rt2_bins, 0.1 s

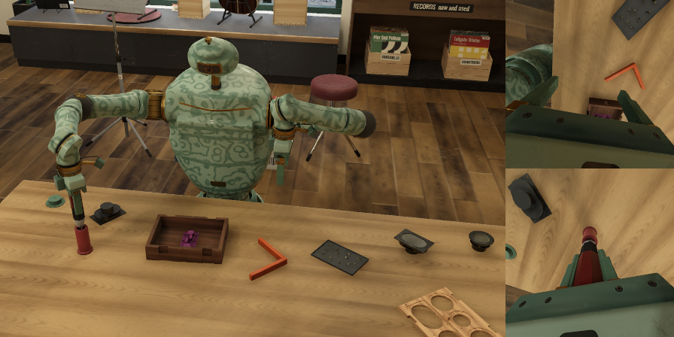R 663 -313 162, 0 -1 -100, 73 69 0, 31. L 448 270 222, 0 0 -100, 100 0 0, 110. Base. Camera 1929 417 1089, -85 -14 -50, -16 99 1

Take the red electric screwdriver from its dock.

0 128 128 144 128 128 128 254 128 128 128 128 128 128 0 128 128 128
